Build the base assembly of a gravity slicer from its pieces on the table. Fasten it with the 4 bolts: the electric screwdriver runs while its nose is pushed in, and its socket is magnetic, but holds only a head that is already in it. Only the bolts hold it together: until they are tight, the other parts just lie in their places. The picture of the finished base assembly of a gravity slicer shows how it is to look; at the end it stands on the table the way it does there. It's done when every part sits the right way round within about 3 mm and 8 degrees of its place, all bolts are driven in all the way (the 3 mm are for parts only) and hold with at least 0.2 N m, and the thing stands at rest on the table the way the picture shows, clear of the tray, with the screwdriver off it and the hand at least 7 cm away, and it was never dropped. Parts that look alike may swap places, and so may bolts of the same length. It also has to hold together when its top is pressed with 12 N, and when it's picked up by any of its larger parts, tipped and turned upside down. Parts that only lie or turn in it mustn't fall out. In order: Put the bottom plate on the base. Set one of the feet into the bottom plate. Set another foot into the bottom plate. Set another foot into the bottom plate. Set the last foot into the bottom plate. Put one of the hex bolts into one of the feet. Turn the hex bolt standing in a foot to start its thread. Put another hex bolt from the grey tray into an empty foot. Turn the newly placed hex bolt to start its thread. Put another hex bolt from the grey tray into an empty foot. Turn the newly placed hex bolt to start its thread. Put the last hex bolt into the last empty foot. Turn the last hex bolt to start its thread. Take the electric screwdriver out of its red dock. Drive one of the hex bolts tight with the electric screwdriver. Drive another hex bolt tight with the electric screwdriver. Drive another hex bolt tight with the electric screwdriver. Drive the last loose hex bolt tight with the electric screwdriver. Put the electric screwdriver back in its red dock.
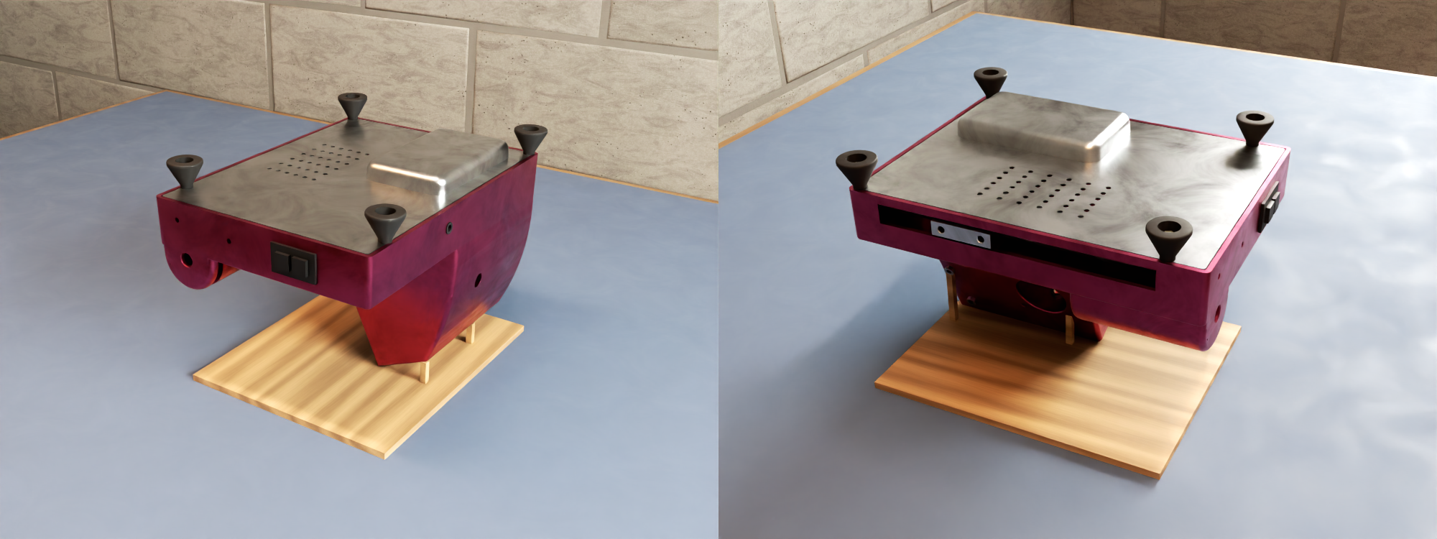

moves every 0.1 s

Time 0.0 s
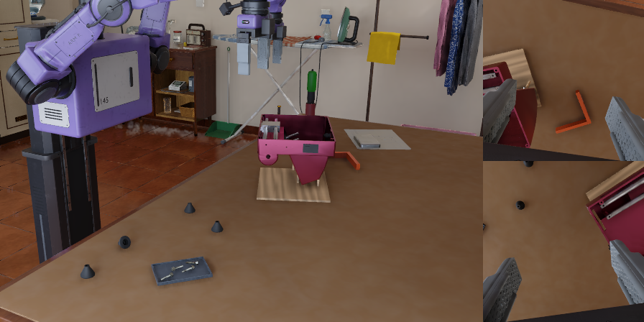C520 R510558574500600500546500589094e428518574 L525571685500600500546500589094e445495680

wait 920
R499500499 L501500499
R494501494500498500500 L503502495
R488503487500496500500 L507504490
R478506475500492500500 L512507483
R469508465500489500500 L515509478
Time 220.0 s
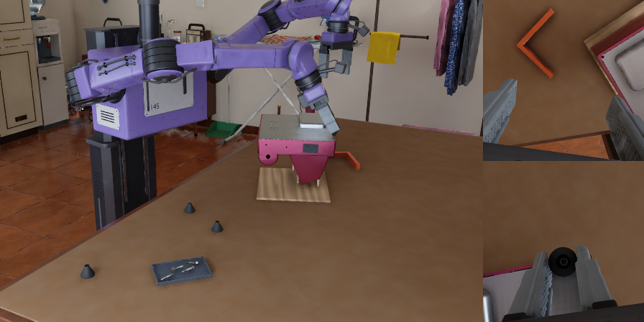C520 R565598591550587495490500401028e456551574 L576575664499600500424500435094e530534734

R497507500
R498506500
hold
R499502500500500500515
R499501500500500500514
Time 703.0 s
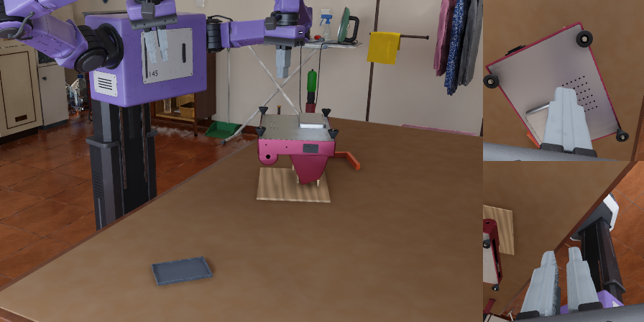C520 R458547544506595530405515473013e377523546 L532566600498600500420499560000e545540679

L556511534500464502500
L554511537500463502500
L553511539501463501500
L551510542501463501500e506504541
L550511544501464501540
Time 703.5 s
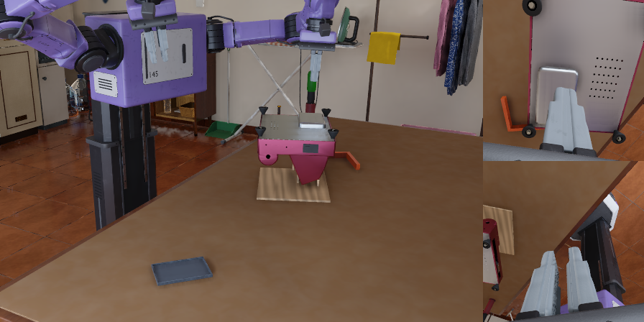C520 R458547544506595530405515473013e377523546 L555571616496600498401496511000e549542697

L547511547501464501540
L545511549502464501540
L543511552502463501523
L540511554502464501500e496504540
L538512556502464501500
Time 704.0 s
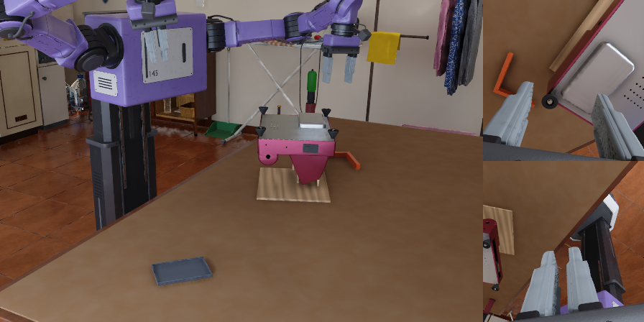C520 R458547544506595530405515473013e377523546 L574575636495600498409495459062e549543714

L535513558502464500500
L532512560502464500500
L529512562502463500500
L526511563503464500500e486505538
L523510564503464500500
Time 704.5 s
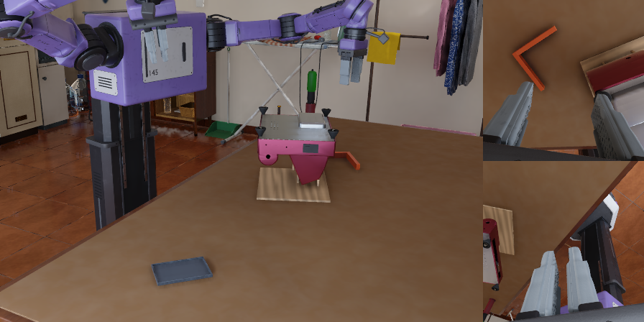C520 R458547544506595530405515473013e377523546 L588580661496600498443496418062e545545731

L520509565503464500500
L518508566503464499500
L515507567503464499500
L512508568504465499500
L508506569504465499500
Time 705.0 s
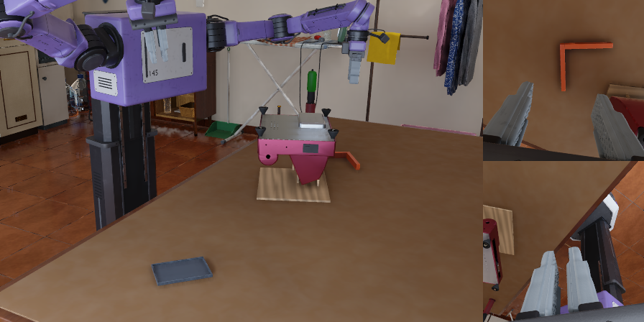C520 R458547544506595530405515473013e377523546 L595584689497600500491500400062e537546746

L505506569504465499500
L502504570504465498500
L499503570504465498500
L495502570504465498500
L492501569504465498500
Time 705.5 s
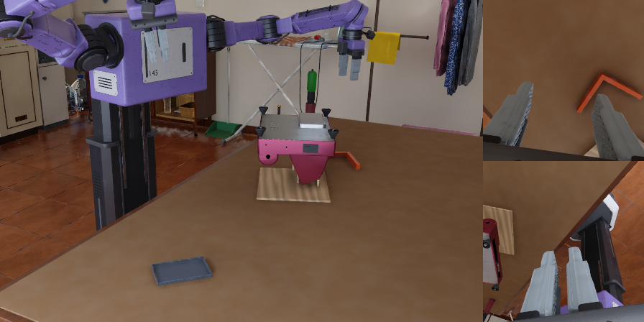C520 R458547544506595530405515473013e377523546 L596586719499600504541504409062e526548758

L489500569505465497500
L486499568505466497500
L484498567505466497500
L481497567505466497500
L479496566505466496500e467499518
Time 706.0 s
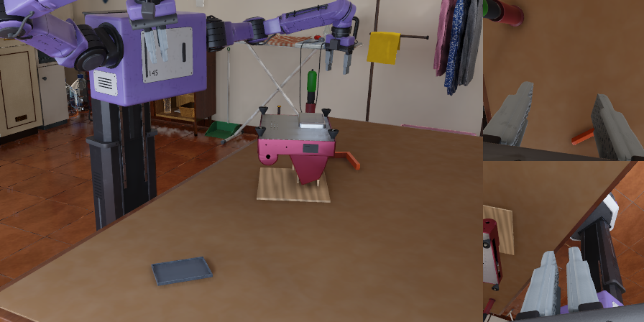C520 R458547544506595530405515473013e377523546 L590585747500600510580506441062e514551767

L475495566505466496500
L472494564506467496500
L469493562506467496500
L469494558506468496500
L469496554505470496500
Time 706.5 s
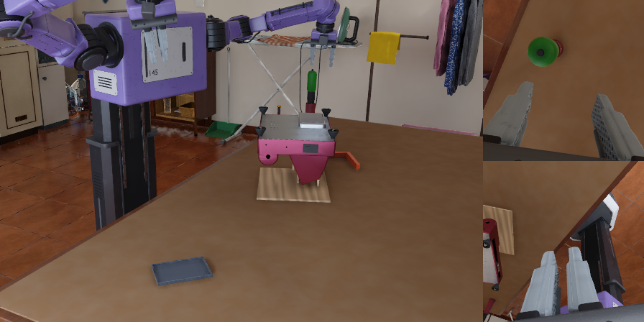C520 R458547544506595530405515473013e377523546 L579583774500598517599503486062e499550774

L477504540504478497500
L486512524
L494513509
L498509502501499500500
L500503500
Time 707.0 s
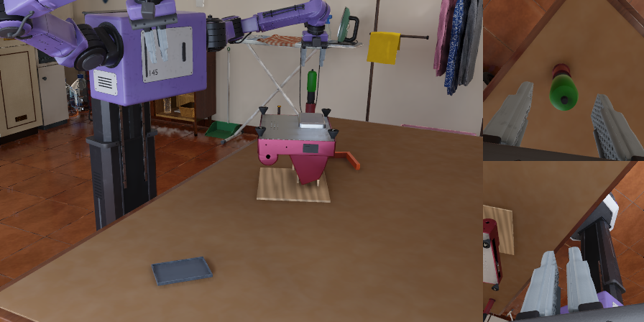C520 R458547544506595529405515473013e377523546 L573586785498598521600500505062e492551776

hold
hold
hold
hold
hold
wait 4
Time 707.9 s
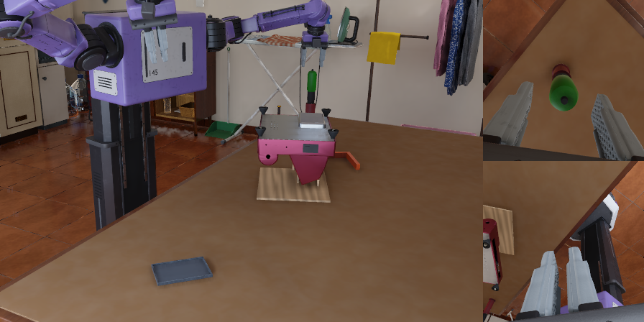C520 R458547544506595529405515473013e377523546 L573586785499598521600500505062e492551776

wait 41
L500503500
L501509501
L502517501
L502525501
L501531500
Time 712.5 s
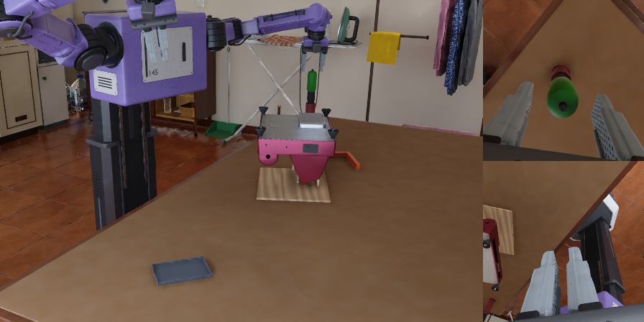C520 R458547544506595529405515473013e377523546 L573592785498598521600500505062e492552775

L500534500
L500533500
L499530500e497513500
L499523500
L499514500
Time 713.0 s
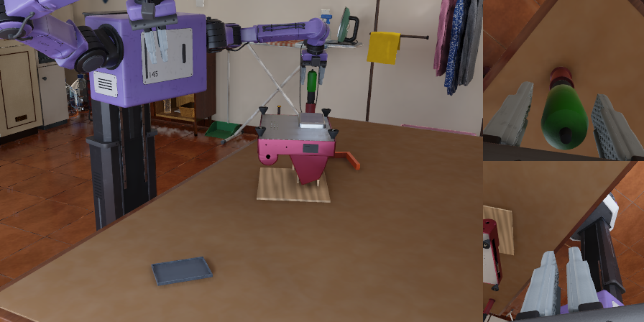C520 R458547544506595530405515473013e377523546 L573605785498598521600501505062e491557775

hold
hold
hold
L500500500500500500460
L500500500500500500460
L500500500500500500460
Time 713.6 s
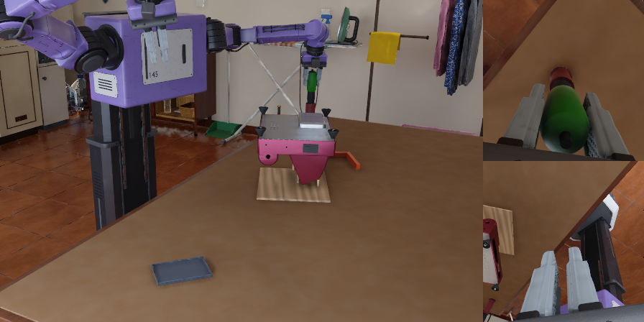C520 R458547544506595529405515473013e378523546 L573606785498598521600500505038e491558775

L500500500500500500490
L500500500500500500490
L500500500500500500490
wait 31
L500496500
L500488500
L500477500
L500465499
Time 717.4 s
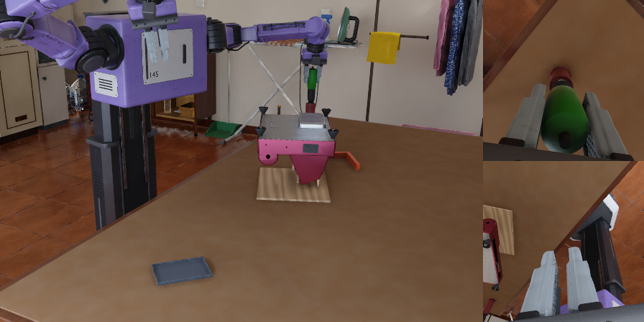C520 R458547545506595529405515473013e378523546 L573602785498598521600501505038e491557776

L500456499
L500453500
L500453500
L500455500
L500458500
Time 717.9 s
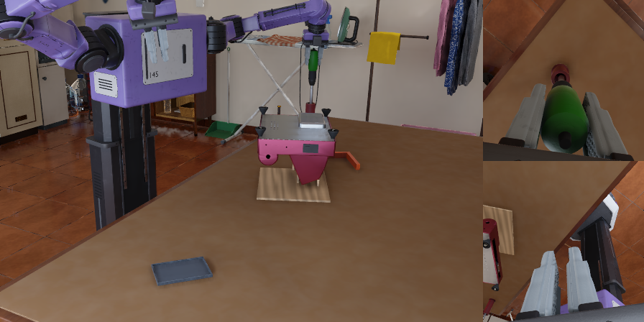C520 R458547544506595529405515473013e378523546 L573583785498598521600500505038e493550775

L500464499
L500474499
hold
hold
hold
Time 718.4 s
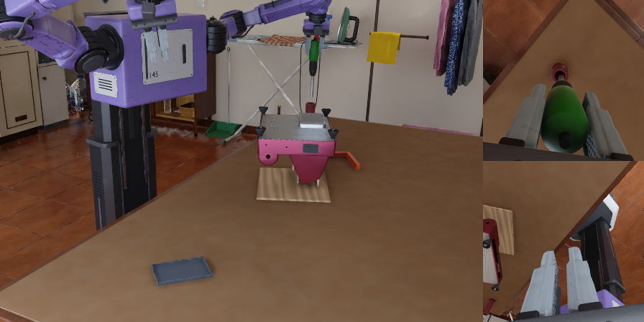C520 R458547544506595529405515473013e378523546 L573575785498598521600500505038e494545775

hold
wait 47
L499498500
R499495499e499494500 L499493500
R499487499e499486500 L499486500
R499480500e499479500 L500479500
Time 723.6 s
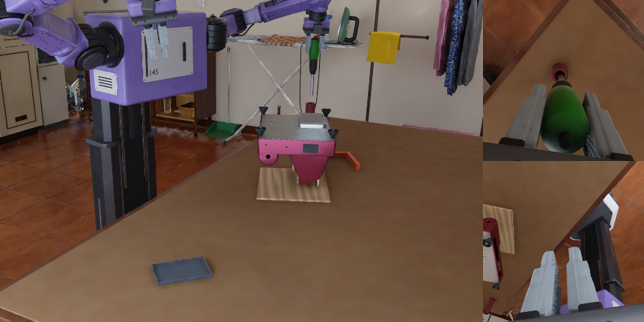C520 R458545544506595529405515473013e377522546 L573573785498598521600500505038e494544775

R499480500 L500479499
R499486500 L500484499
hold
hold
L499498500
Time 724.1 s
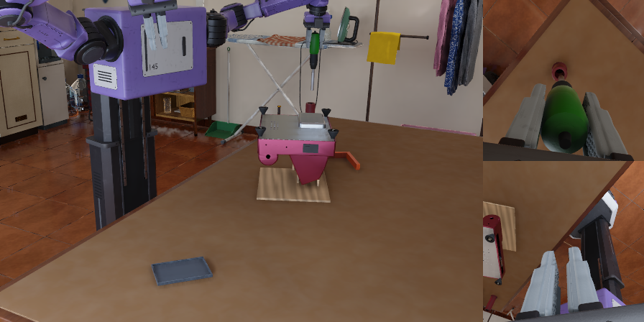C520 R458540544506595529405515473013e378517546 L574568785499598521600500505038e495539775

hold
hold
hold
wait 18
L501499497499500500500
L504501489498502500500
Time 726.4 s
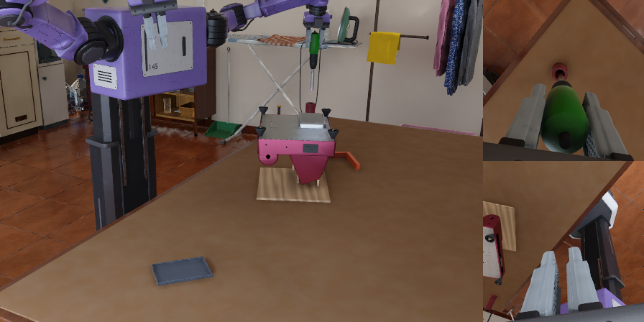C520 R458540544506595529405515473013e378517546 L573568785499598521600500505038e495539775

L509504478496504500500
L515508464494508501500
L520511451492511501500
L523513441490513502500
L523512436489514501500
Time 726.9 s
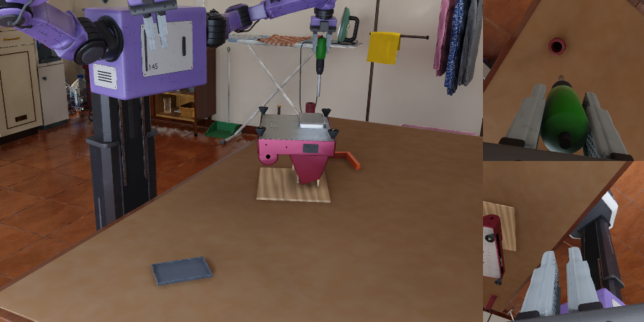C520 R458540544506595529405515473013e378517546 L580572770499599512600502494038e501540773

L522509433489514501500
L520506432490515501500
L518503430491515501500
L515500429491515501500
L512496429491515501500
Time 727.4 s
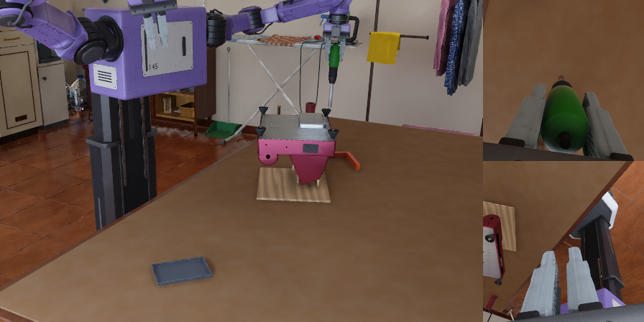C520 R458540544506595529405515473013e378517546 L588576742498600498596502473038e513541768

L509493430492515501500
L506489430493515501500
L503487430494515501500
L500484430494515500500
L497481431495515500500
